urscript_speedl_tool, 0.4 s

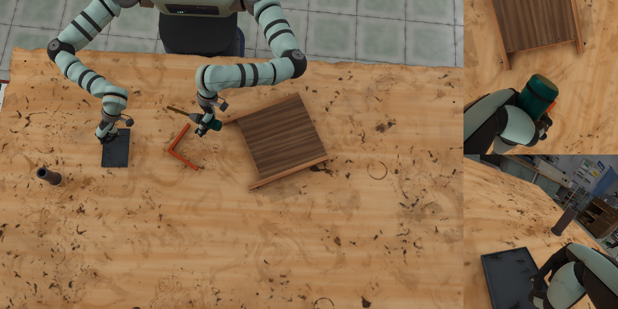R -423 1420 416, 15 97 -20, -86 3 -51, 0, tips 15 32 90, 16 43 92, 5 37 58. L -97 1250 393, -47 41 -78, -30 -91 -29, 0, tips 14 -43 99, 20 -44 104, 4 -34 99. Base. Camera 1466, 1 97 25, 100 -1 0

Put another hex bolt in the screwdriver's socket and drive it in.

speedl(in_tool([0.040, -0.070, -0.039, 0.31, 0.36, -0.41]), a=5) # right
rq_move(255) # right
set_thumb([0.000, 0.000, 0.000]) # right
set_index([0.000, 0.000, 0.000]) # right
set_middle([0.000, 0.000, 0.000]) # right
speedl(in_tool([-0.003, -0.045, 0.211, 0.00, 0.00, 0.00]), a=5) # left
rq_move(255) # left
set_thumb([0.000, 0.000, 0.000]) # left
set_index([0.000, 0.000, 0.000]) # left
set_middle([0.000, 0.000, 0.000]) # left
set_base([0.000, 0.000, 0.000])
